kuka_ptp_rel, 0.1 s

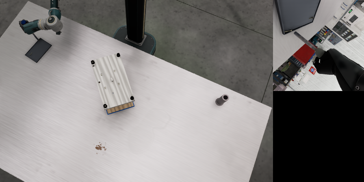R joints 13 49 -31 107 -31 -99 -2, 460 -469 150, -24 -96 -11, 96 -23 -15, 0, tips 35 64 102, 20 39 67, 5 37 67, -9 33 61, -22 32 59. Torso joints 692. Base. Camera 885 477 1310, -28 -13 -95, -44 90 1

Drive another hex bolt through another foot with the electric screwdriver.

PTP_REL {A1 0.00, A2 -0.08, A3 -0.06, A4 -0.07, A5 -0.16, A6 -0.10, A7 0.03}
SET_index({index_x -1.1, index_y 1.0, index_z 0.0})
